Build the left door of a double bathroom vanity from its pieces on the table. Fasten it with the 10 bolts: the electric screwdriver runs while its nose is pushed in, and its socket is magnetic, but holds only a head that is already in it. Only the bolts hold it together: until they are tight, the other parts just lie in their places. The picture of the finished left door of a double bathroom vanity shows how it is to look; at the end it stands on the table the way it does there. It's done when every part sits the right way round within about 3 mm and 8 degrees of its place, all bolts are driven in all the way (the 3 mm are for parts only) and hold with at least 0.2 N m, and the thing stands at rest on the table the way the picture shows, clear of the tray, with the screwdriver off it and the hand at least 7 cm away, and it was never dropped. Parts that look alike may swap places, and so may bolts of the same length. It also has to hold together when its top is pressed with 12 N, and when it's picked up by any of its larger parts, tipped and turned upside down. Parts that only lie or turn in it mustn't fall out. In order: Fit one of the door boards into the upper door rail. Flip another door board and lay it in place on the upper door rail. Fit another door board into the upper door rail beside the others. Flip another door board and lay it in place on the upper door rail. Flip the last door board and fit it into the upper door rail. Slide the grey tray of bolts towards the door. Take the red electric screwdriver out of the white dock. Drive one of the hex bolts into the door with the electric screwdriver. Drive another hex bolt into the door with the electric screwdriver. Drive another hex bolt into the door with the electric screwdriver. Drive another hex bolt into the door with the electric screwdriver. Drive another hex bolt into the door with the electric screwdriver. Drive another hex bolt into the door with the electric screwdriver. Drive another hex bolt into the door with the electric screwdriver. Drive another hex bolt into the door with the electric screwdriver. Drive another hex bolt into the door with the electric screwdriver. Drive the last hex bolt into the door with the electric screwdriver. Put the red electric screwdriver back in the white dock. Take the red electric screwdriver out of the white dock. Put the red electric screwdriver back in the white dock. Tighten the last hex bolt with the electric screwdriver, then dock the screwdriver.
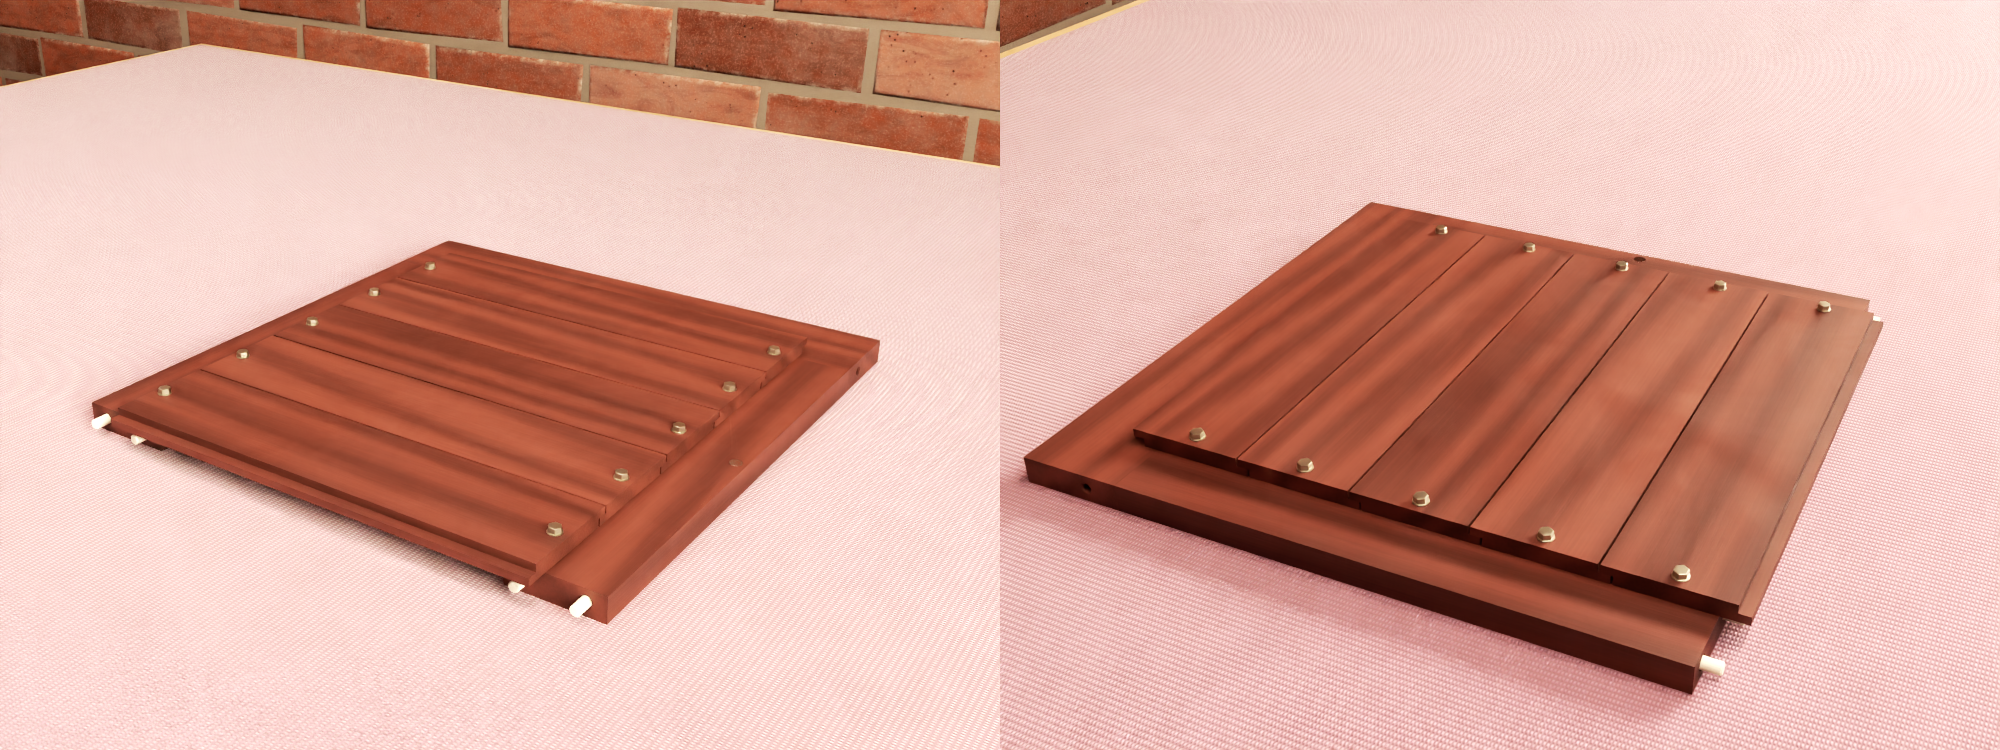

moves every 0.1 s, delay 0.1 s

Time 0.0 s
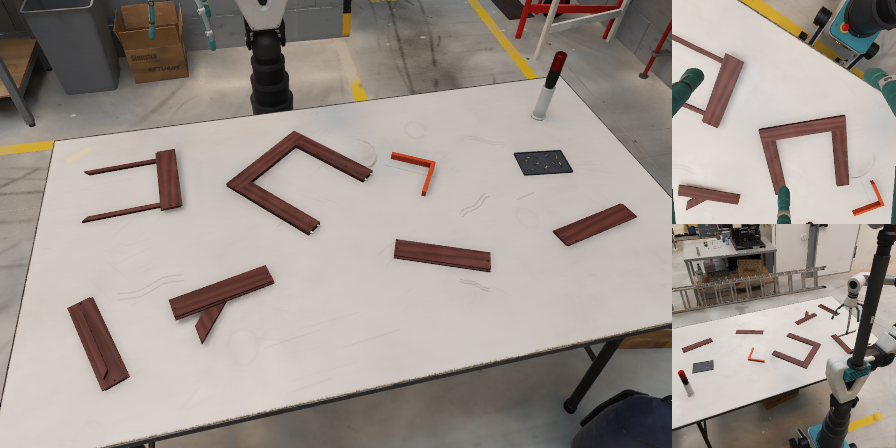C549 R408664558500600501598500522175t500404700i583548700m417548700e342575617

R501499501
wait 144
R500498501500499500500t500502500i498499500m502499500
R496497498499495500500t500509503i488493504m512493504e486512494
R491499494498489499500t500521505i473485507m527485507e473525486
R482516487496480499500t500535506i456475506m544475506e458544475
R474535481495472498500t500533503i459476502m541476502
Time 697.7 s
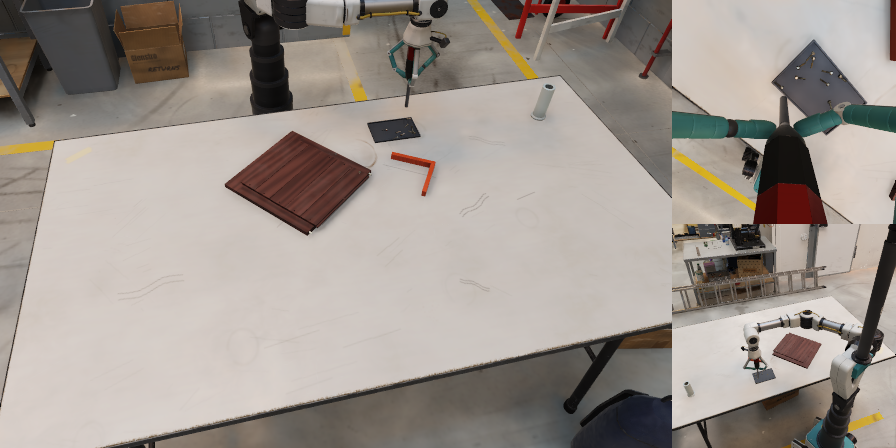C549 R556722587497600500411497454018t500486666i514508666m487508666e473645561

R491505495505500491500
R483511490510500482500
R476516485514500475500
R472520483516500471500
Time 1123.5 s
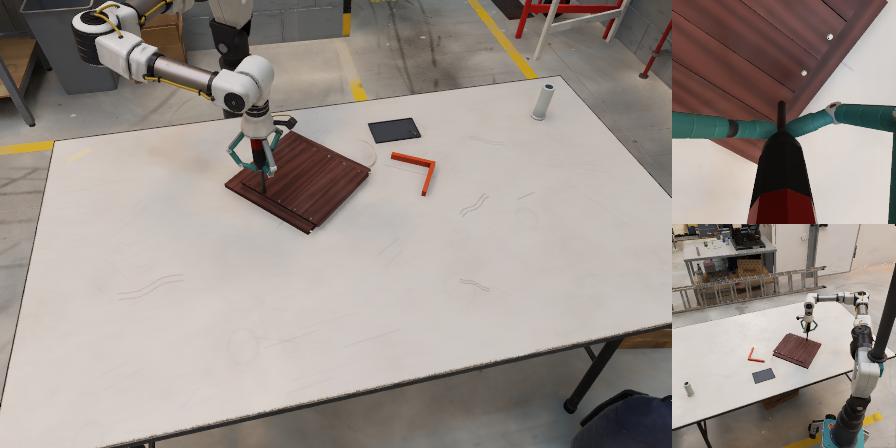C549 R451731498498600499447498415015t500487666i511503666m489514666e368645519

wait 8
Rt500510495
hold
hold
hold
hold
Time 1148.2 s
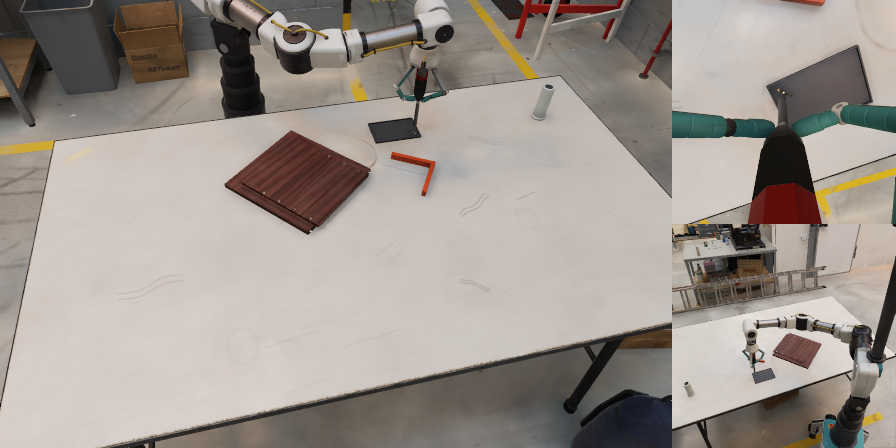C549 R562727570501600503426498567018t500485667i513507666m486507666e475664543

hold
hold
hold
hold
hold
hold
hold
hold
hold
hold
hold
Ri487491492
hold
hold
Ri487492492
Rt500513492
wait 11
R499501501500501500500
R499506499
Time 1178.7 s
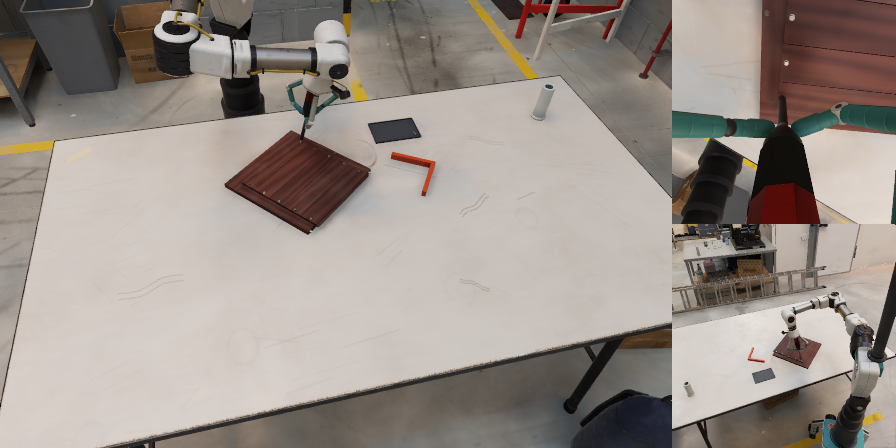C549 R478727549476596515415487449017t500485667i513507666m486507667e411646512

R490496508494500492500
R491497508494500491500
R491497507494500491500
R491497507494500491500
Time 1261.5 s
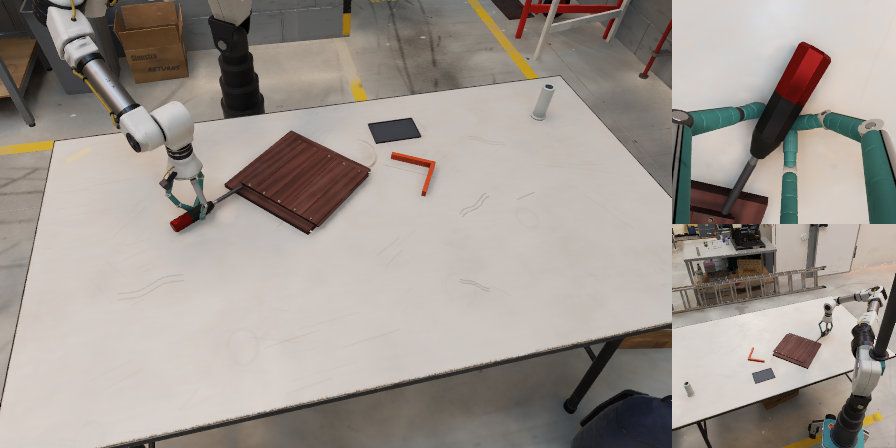C549 R407750483499600499434500575022t500473699i506511695m495511695e348630531

Ri486475491m511476492
Rt500534488i487475491
Ri488474491m511475492
Rt500535488i489474491m510475492
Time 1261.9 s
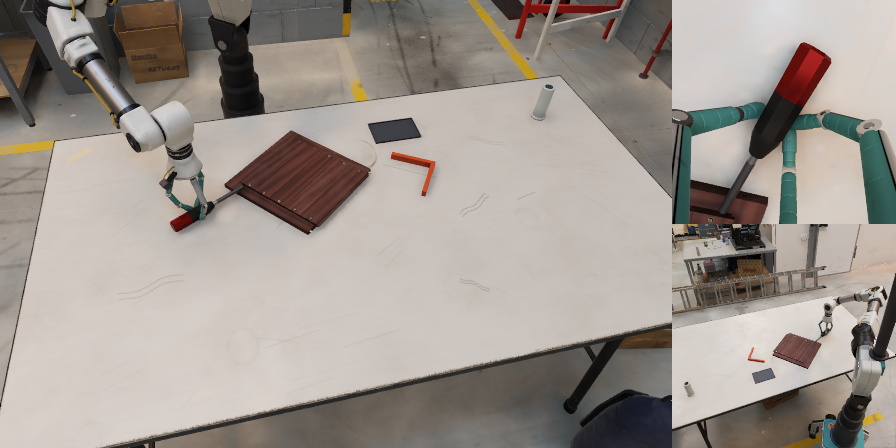C549 R407750483499600499434500575022t500472699i506510696m494511695e348630531

Ri490473491m509475492
Ri491473491m508476492
Ri492473491m507475493
Rt500536487i493473491m506475493
Ri494472492m505475493
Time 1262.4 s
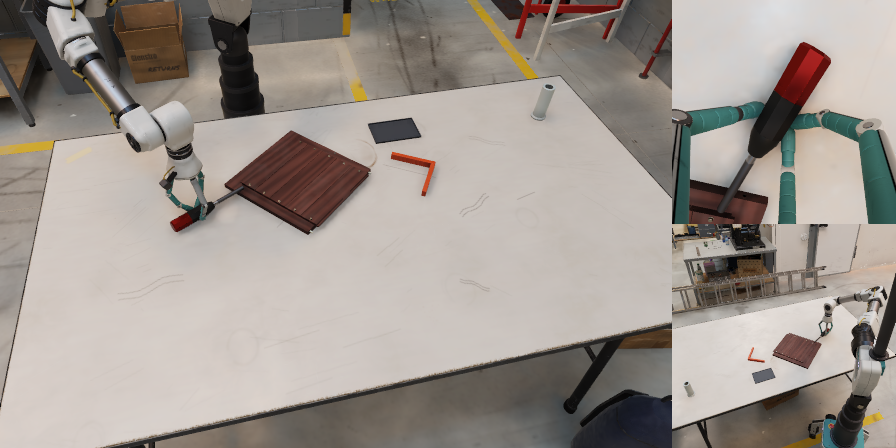C549 R407750483499600499434500575021t500471699i506509696m493509696e348630532

Rt500536488i478482487m523482487
hold
hold
R500496502t500534489i479480488m521479488
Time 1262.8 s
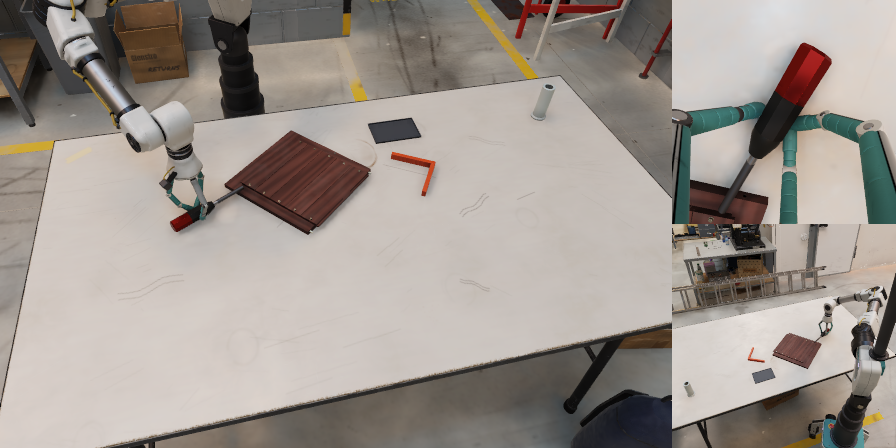C549 R407750483499600499434500575021t500472699i505511695m495511695e348630531

R500492502i479479487m521479487
R500486501
R499478501i480480488
R499469501m521480488
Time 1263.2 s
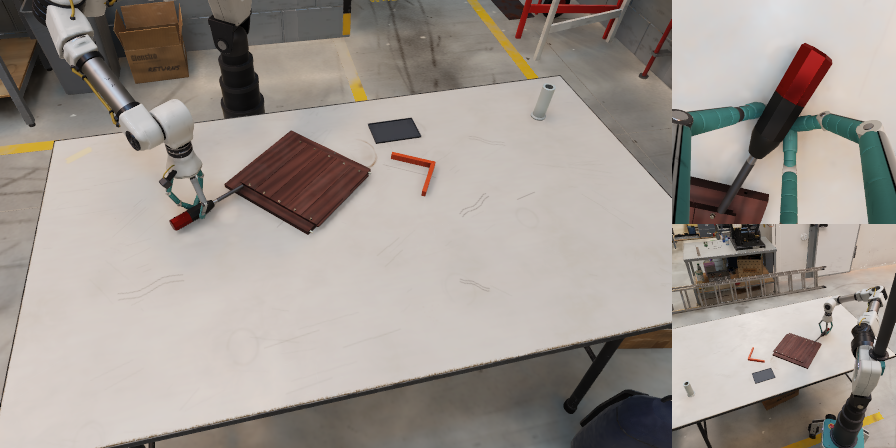C549 R408748483499600499434500575021t500472699i504511695m495511695e347630532

R499461502e491494508
R499456502
R499455502
R499455501
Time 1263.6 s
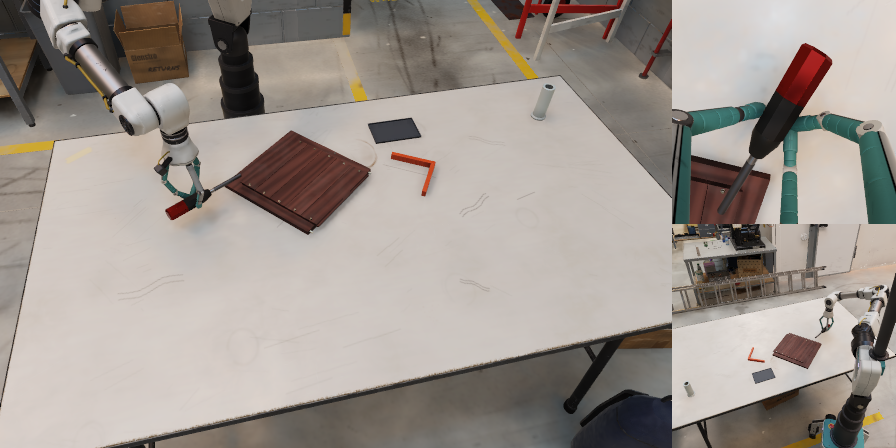C549 R407737483499600499434500575021t500472699i504511695m495511695e344627535

R500454501
R500454501e494495506
R500456502
R500463502
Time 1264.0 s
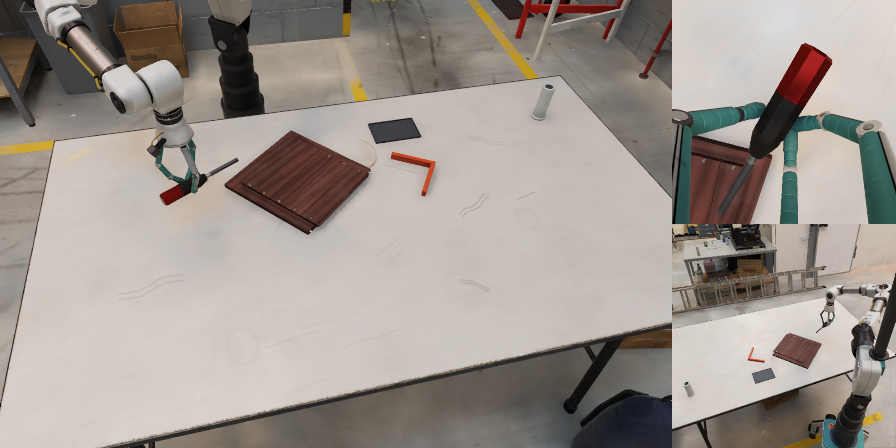C549 R407723483499600499434500575021t500473699i504511695m495511695e342624538

R499476502
hold
hold
hold
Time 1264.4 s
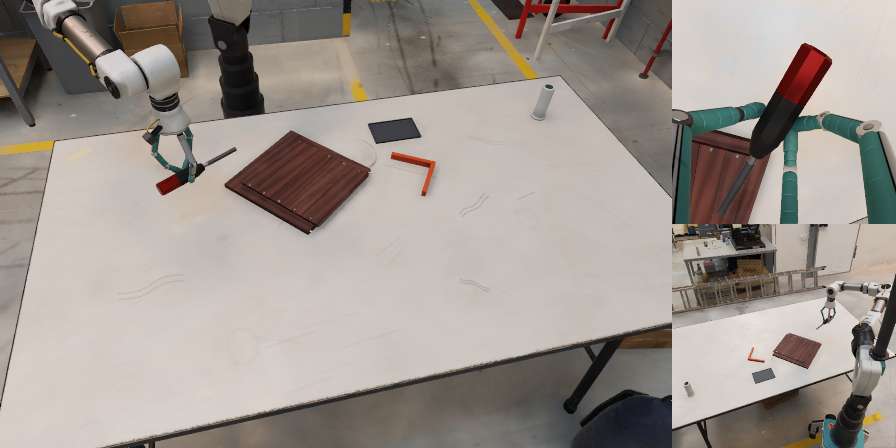C549 R407716483499600499434500575021t500473699i504511695m495511695e340622539

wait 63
R500489502
R500476502
R500459502
R500445502e498494504
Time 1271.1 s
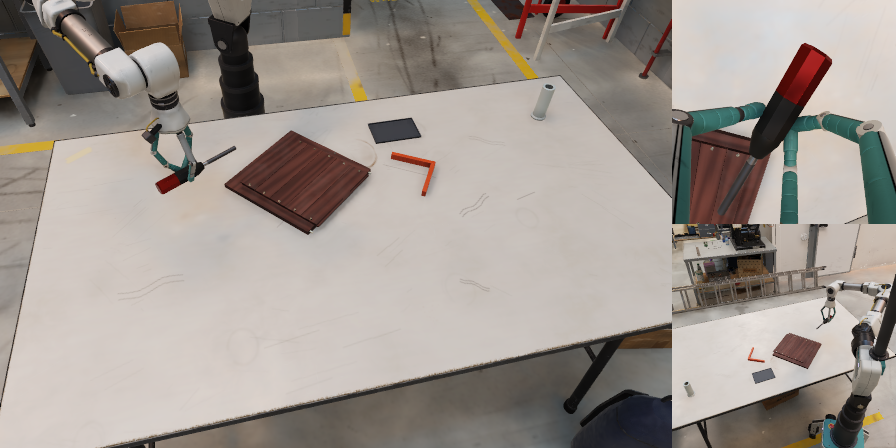C549 R407713483499600499434500575021t500473699i504511695m495511695e340622540

R500436502
R501431502
R501435502m520479488
R501442502
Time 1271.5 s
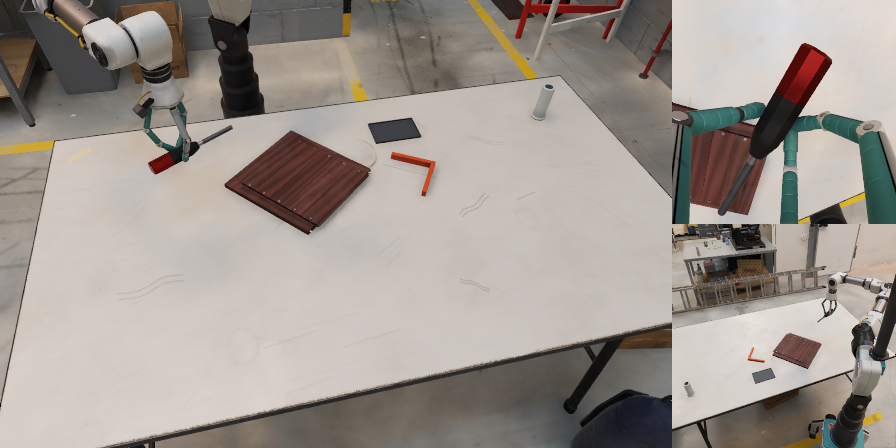C549 R407695483499600499434500575021t500473699i504511695m496511695e340619542

R500459502e505497497
R500475501
hold
R500495501
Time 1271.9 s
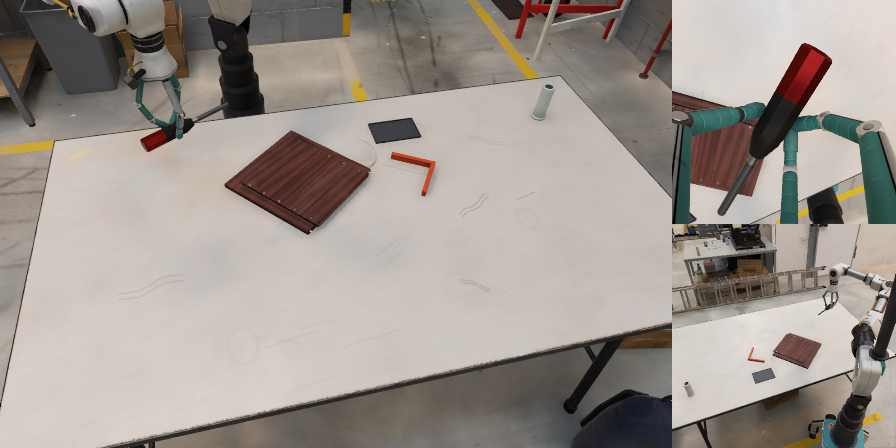C549 R408681483499600499434500575021t500473699i504511695m496511695e340616542

hold
hold
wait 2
B505502500
B515506500
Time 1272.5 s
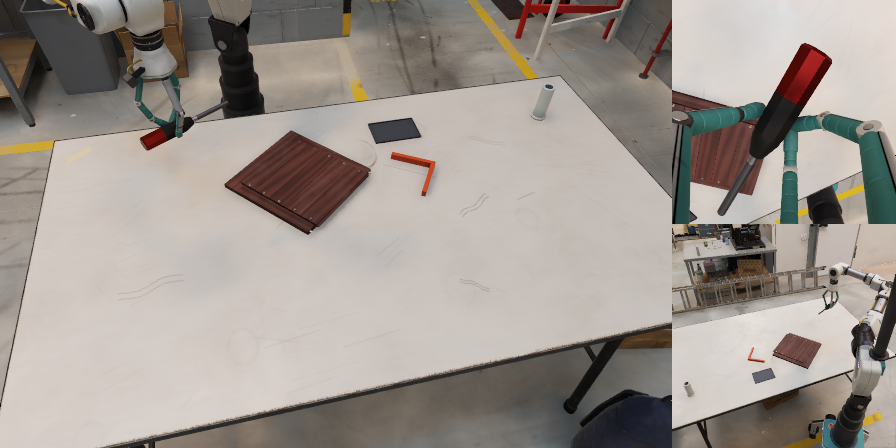C549 R408680483499600499434500575021t500473699i504511695m496511695e341616541

B527511500
B537515500
B546519501
B554521501
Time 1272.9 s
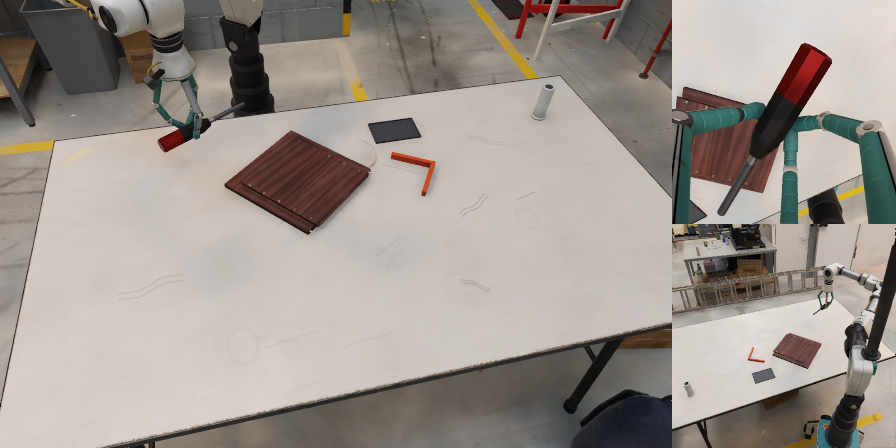C549 R420680482499600499434500575021t500473699i504511695m496511695e351616542

Ri480479488 B560523501
B564524500
R500501497500500500500 B565524501
B564524501
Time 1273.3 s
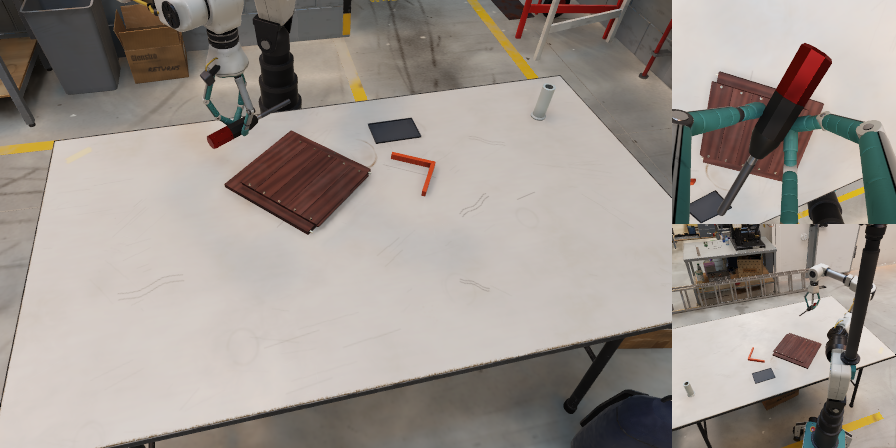C549 R448680484499600499434500575021t500473699i504511695m496511695e377616542

R498498500 B561524501
B557523501
B550520501
B542517500
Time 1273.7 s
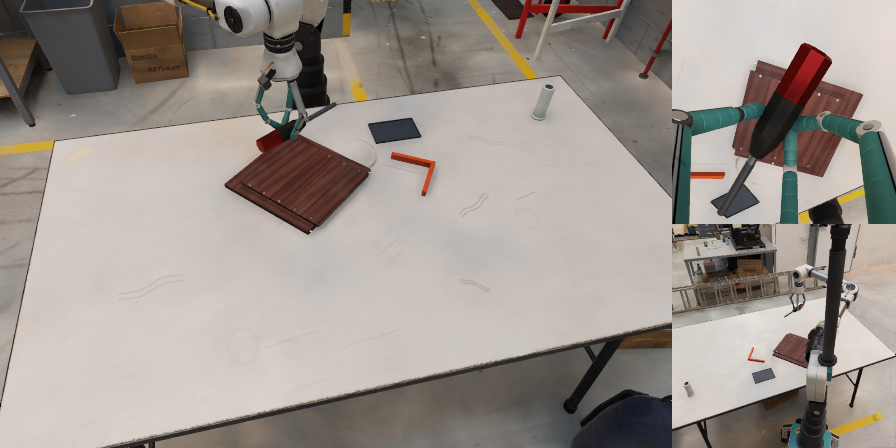C549 R477680483499600499434500575021t500473699i504511695m496511695e409616541

B531513500
R497499500 B521508500
hold
hold
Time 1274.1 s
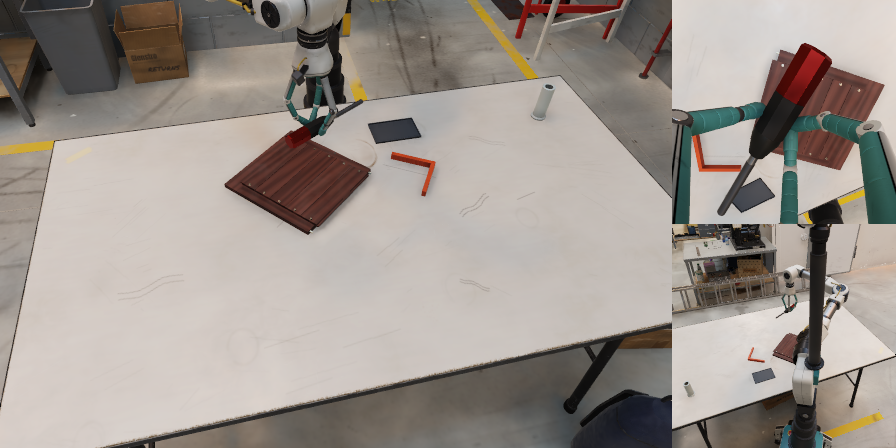C549 R488679484499600498434500575021t500473699i504511695m496511695e419616542

hold
hold
hold
hold
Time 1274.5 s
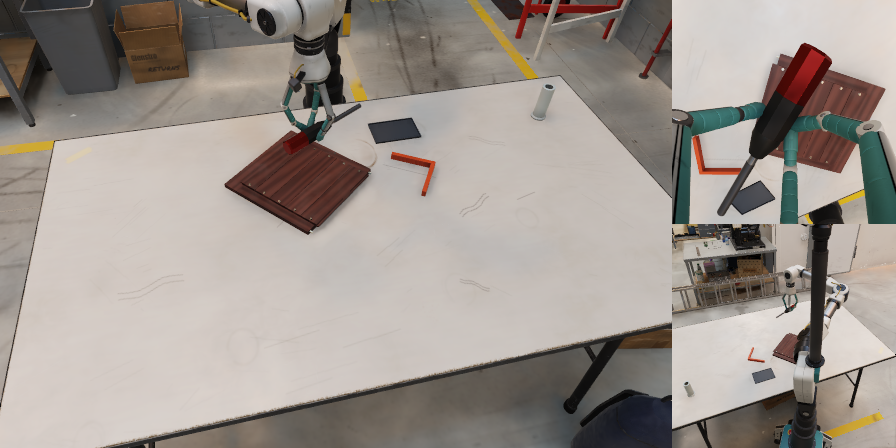C549 R486681482499600499434500575021t500473699i504511695m496511695e419616541

hold
hold
hold
hold
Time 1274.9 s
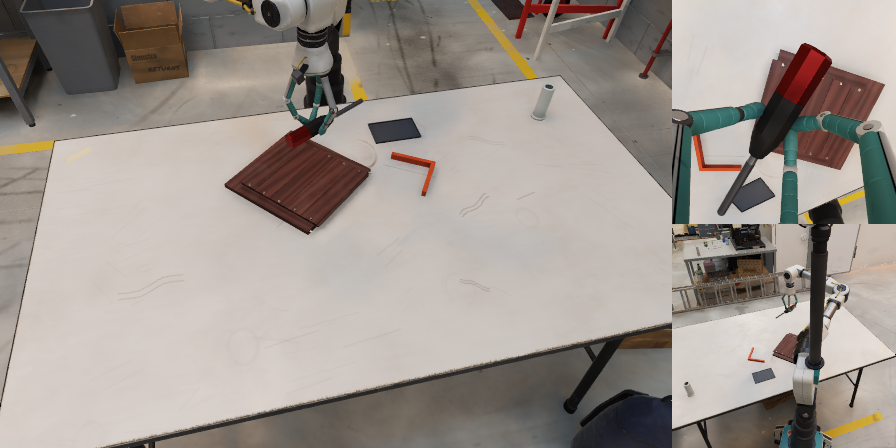C549 R487679485499600498434501575021t500473699i504511695m496511695e419616542

hold
hold
hold
B500500500
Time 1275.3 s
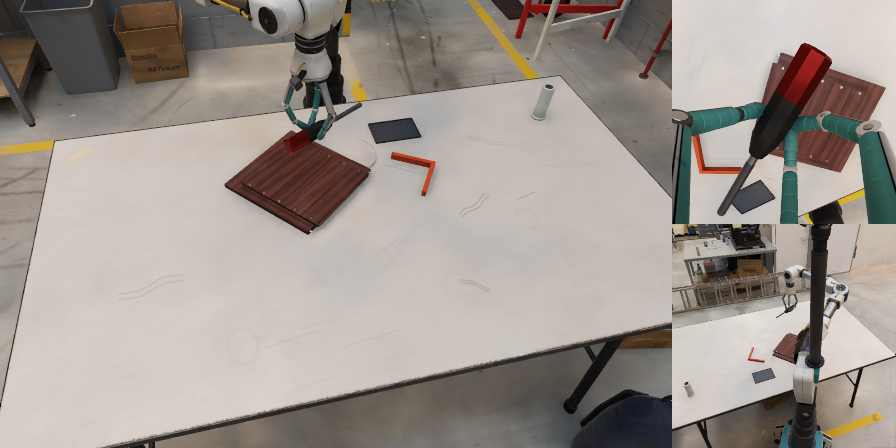C549 R486681482499600499434500575021t500473699i504511695m496511695e419616541

R501495505
hold
Rm519478488
hold
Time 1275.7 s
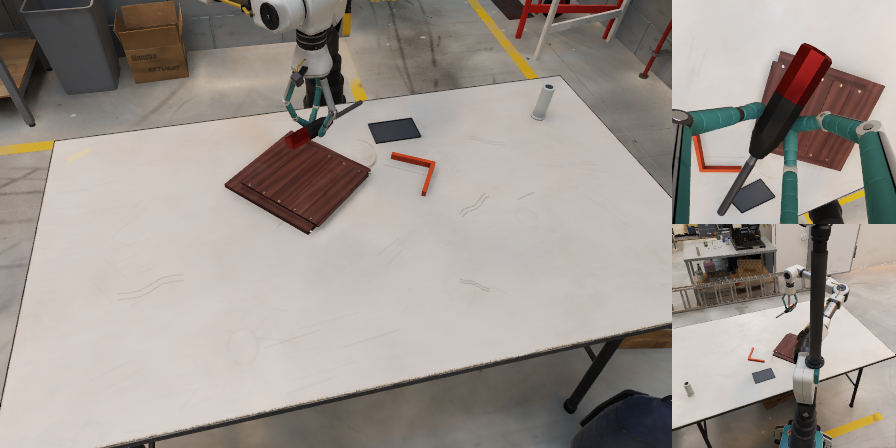C549 R487680483499600498434500575021t500473699i504511695m496511695e419616542

hold
Ri480480488m521480488
hold
hold
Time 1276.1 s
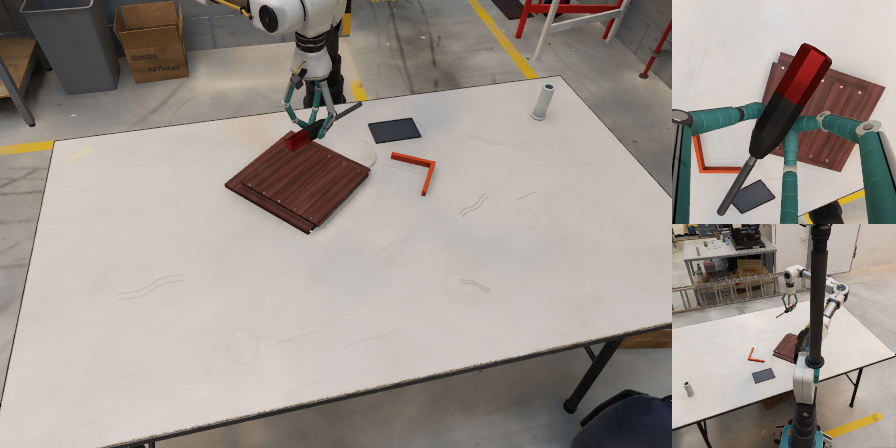C549 R487680482499600499434500575021t500473699i504511695m496511695e419616541

R500497503
hold
hold
hold
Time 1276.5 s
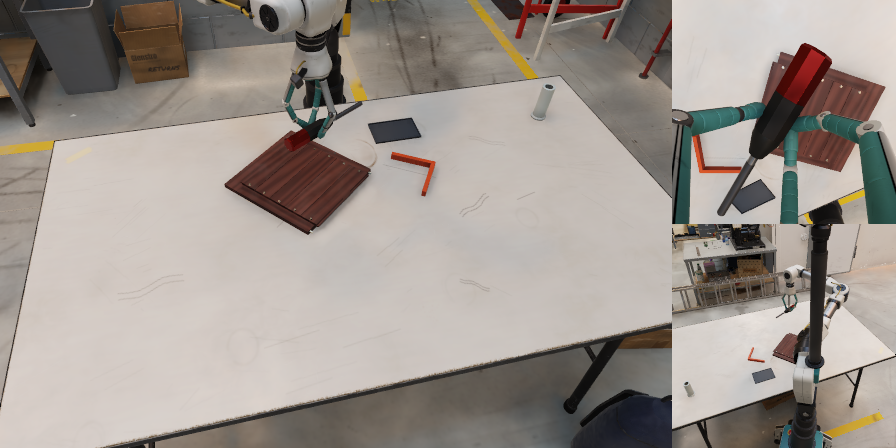C549 R487680483499600499434500575021t500473699i504511695m496511695e419616541

hold
hold
hold
hold
hold
hold
hold
hold
hold
hold
hold
hold
hold
hold
hold
hold
hold
hold
Rm520479488
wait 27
R500495502
R500485502
R500473502
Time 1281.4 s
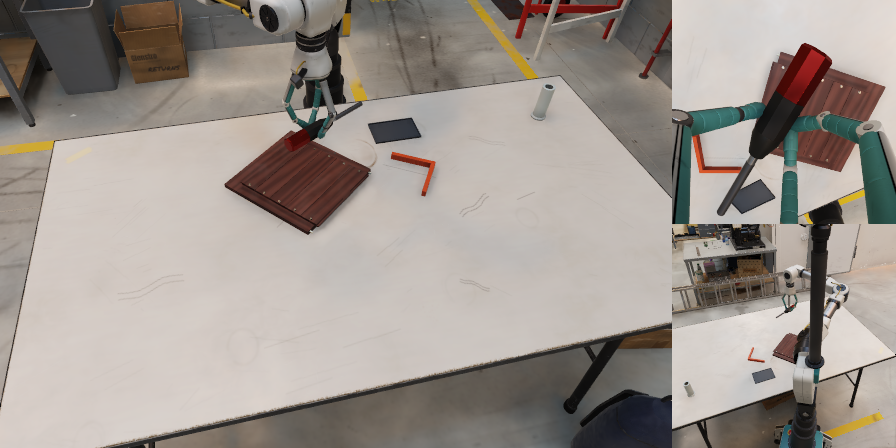C549 R487680483499600499434500575021t500473699i504511695m496511695e419616541

R500462502
R501456503e508485500
R505454506499498499500e508479503
R511455510498496497500e507486501
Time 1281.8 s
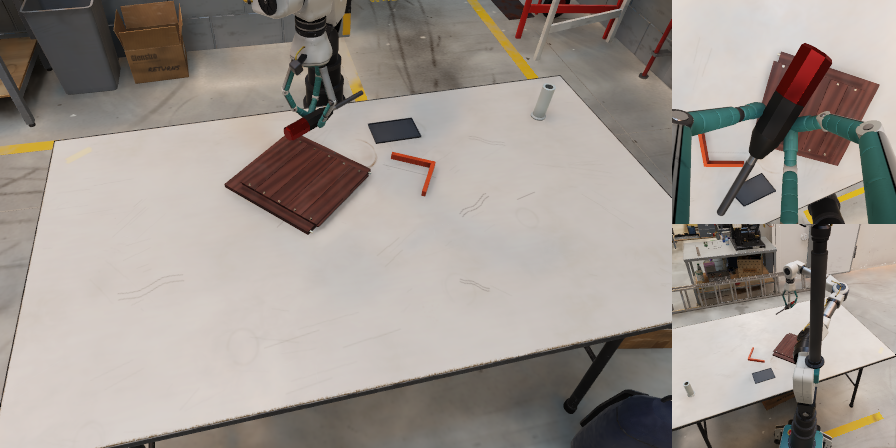C549 R487671483499600499434500575021t500473699i504511695m496511695e421614541

R522461518496493495500m520480488
R532471524494490493500
R540484530493488491500
R545494533492486490500
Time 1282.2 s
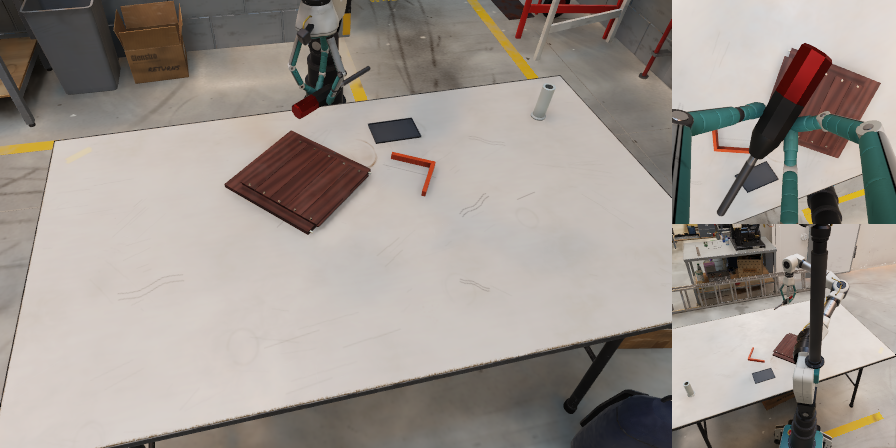C549 R493659486503600495429506571021t500473699i504511695m496511695e422610542

R546501535491486490500
R547504536490485490500e497518494
R547505536490485490500
R548505536490485490500
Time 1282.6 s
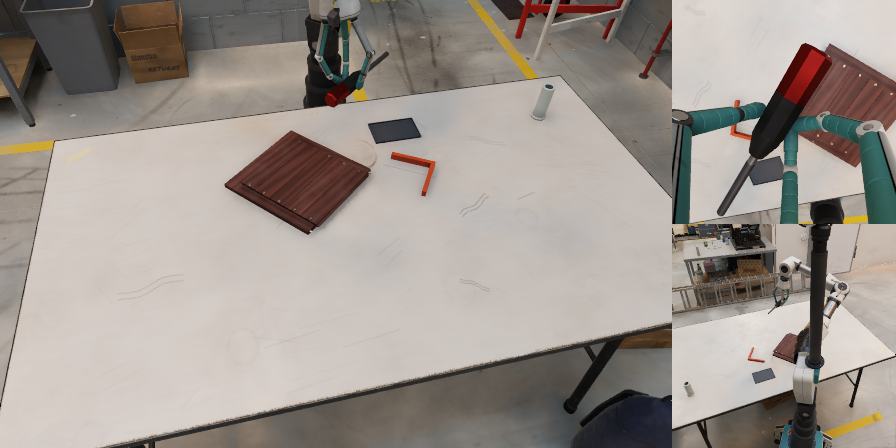C549 R508658496514598486421520558021t500473699i504511695m496511695e421613542

R548506535490486491500
R548506536489486491500
R548506536488486491500
R547506536488486491500
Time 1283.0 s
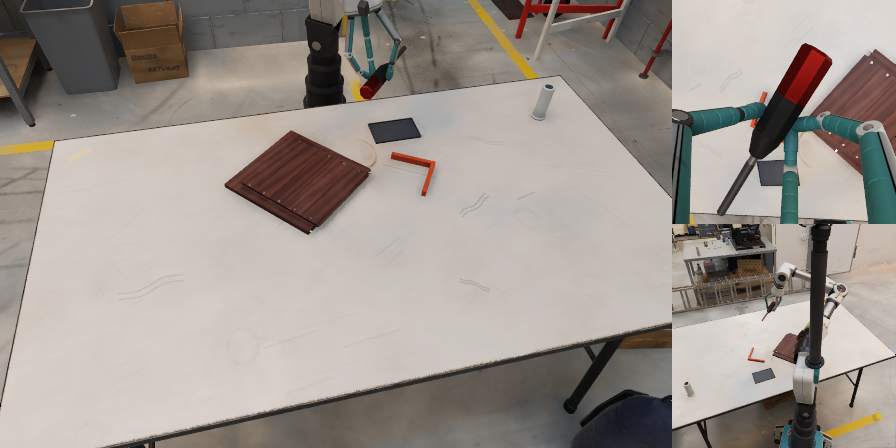C549 R525661505526594478415533541021t500473699i504511695m496511695e422617538

R547506536488486492500
R548507536487486493500e523515479
R549507536487487493500
R549507536486487493500
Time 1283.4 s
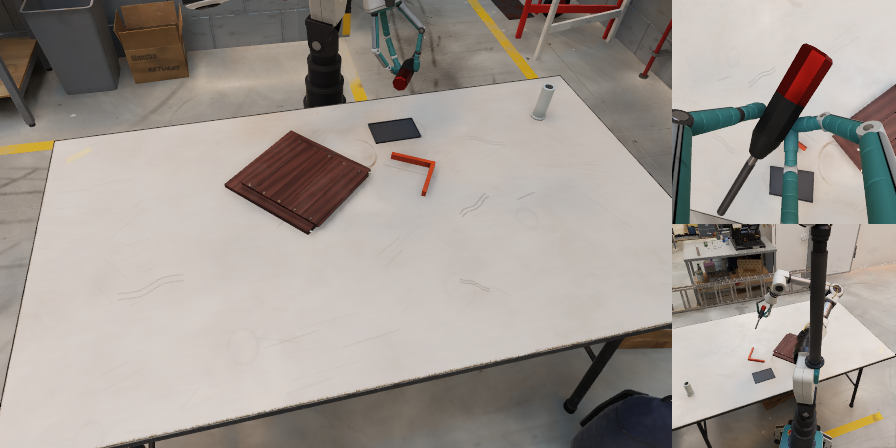C549 R544664517539587469413546520021t500473699i504512695m496512695e431622530

R549506536486487493500
R548506536485487493500
R546506535486488494500e573567464
R545506533486490494500e582576470
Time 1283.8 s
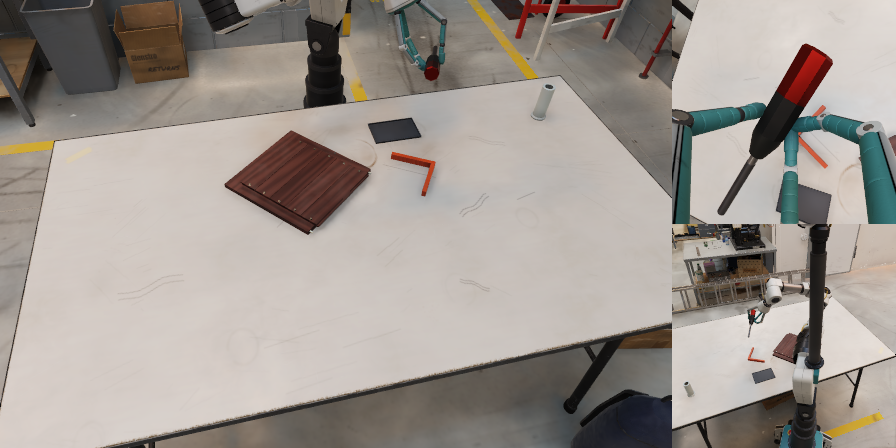C549 R558666525548580463415552502021t500473699i504512695m496512695e443630521

R545505533486491494500
R546505536485491494500
R547505538484490495500e575539498
R548506538483490495500e565523502
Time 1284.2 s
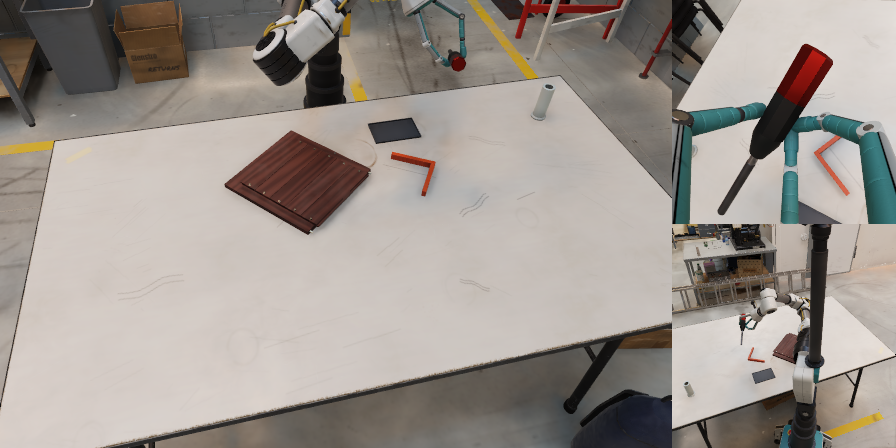C549 R573668534557570457419556484021t500473699i504512695m496512695e472654513

R548506537483490495500e557513504
R547506536482491495500e551505506
R547507536482491495500e548498508
R547507535482492495500e545490509
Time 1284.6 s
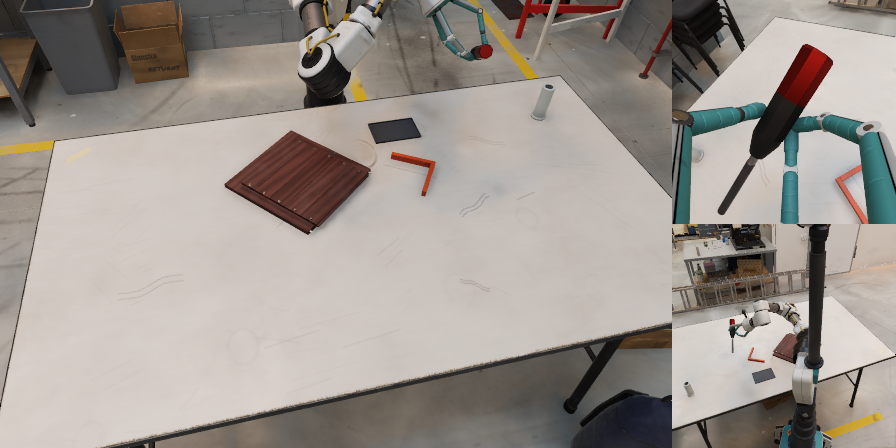C549 R590670544565559452424555465021t500473699i504512695m496512695e495661514

R547507535482492496500e545483510
R548507534482492496500e545477512
R548508534482493496500e547473514
R548508534482493496500e548469518
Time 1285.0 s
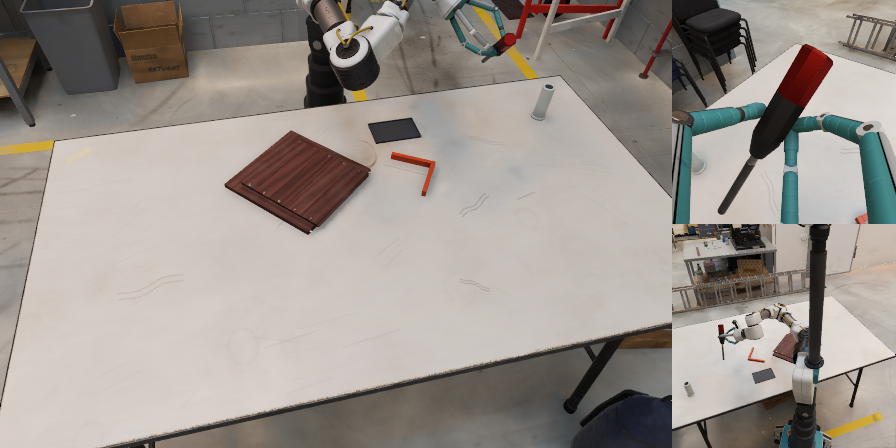C549 R606672554571546447430549448021t500473699i504512695m496512695e512657517

R548508534481494497500e550466522
R547508535481494497500e551462528
R547508535481495497500e553459534
R548508534481495497500e553459540
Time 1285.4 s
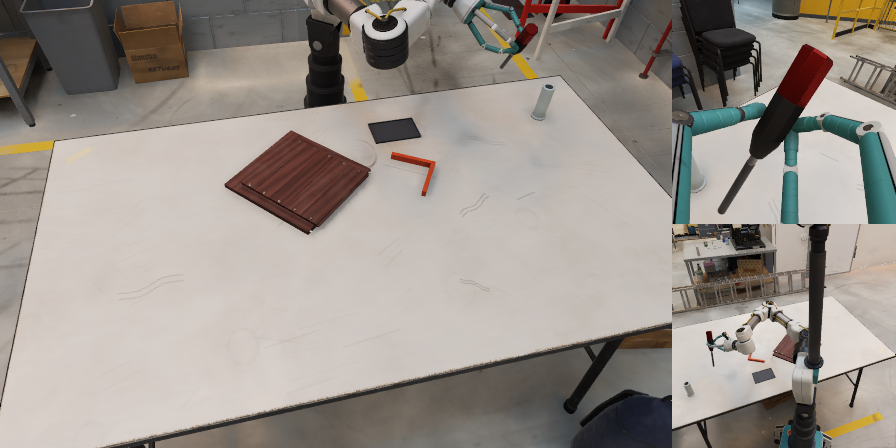C549 R623675564576532444435539434021t500473699i503512695m496512695e530647524

R549508533481496497500e553457548
R549508533480497497500e552455557
R548507533480497497500
R547507534480498497500
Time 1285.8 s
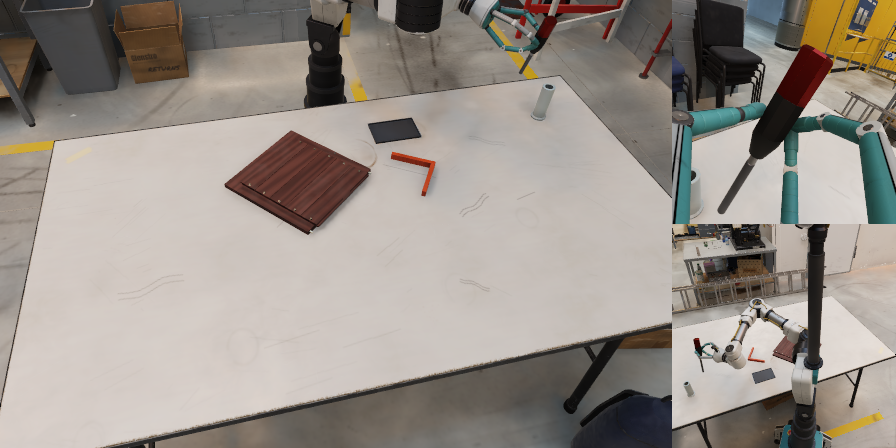C549 R640677573580517442439525425021t500473699i503512695m496512695e549633539

R548508534480499497500
R550509533481499498500e541484577
R544510529483499498500e533490573
R534512525486500498500e526497564
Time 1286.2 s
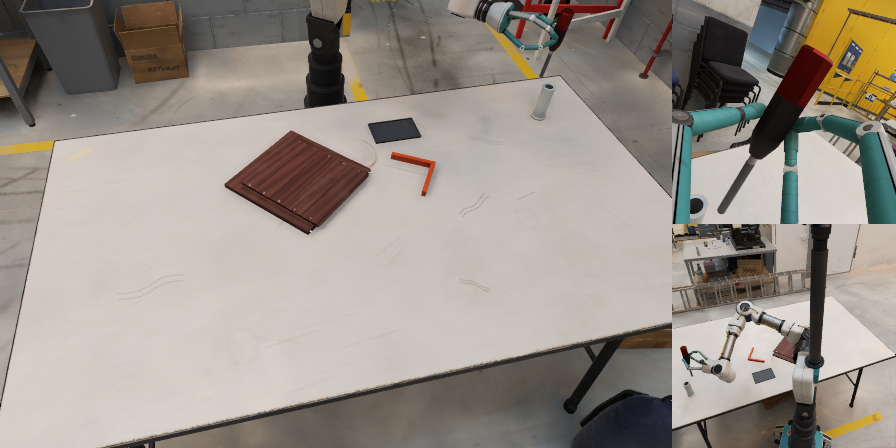C549 R656679583581501441441509420021t500473699i503512695m496512695e565623562

R522509516491500499500
R511504509495500499500
hold
hold
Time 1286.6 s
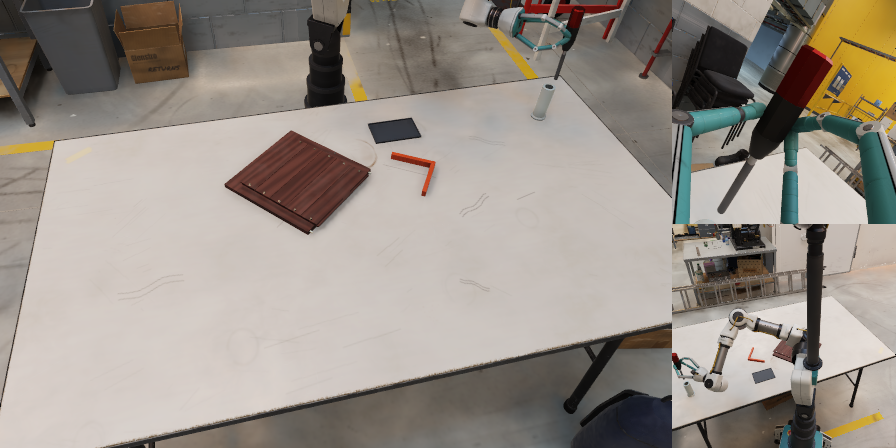C549 R666682589581492442441499419021t500473699i503512695m496512695e572623579

hold
hold
hold
hold
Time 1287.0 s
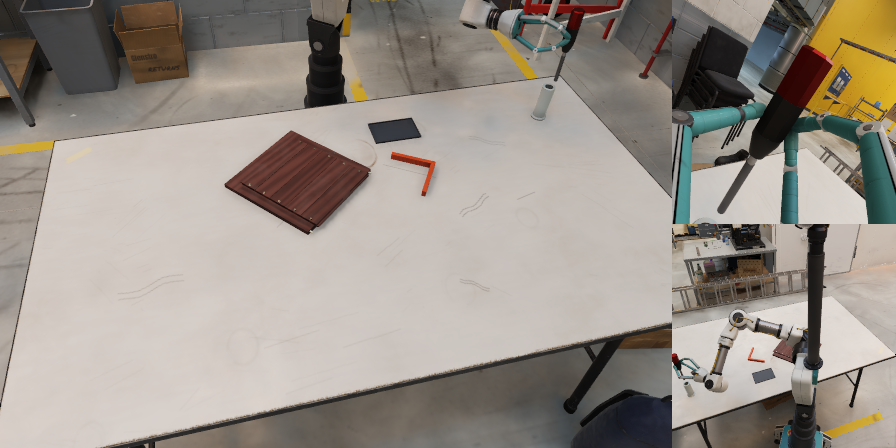C549 R666683589581492442442499419021t500473699i503512695m496512695e572623579

hold
hold
hold
hold
Ri481479488
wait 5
